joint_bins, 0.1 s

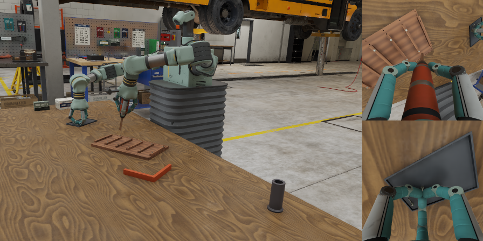R joints 75 24 -82 65 -136 103 36, 609 -177 0, 0 0 -100, -89 45 0, 1, tips 0 -9 130, 7 4 130, -7 3 130. L joints 111 49 -119 95 -78 72 -46, 524 227 158, 2 -40 -92, 50 -79 35, 25, tips 0 21 145, 17 -10 145, -18 -10 145. Torso joints 292. Base. Camera 1074 1505 502, -54 -80 -27, -83 55 4

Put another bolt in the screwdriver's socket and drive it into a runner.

129 129 128 129 128 129 128 0 128 128 128 128 128 128 128 128 128 128 128 128 128 128 128 128 18 128 128 128 128 128 128 128 128 128 128 128 128 128
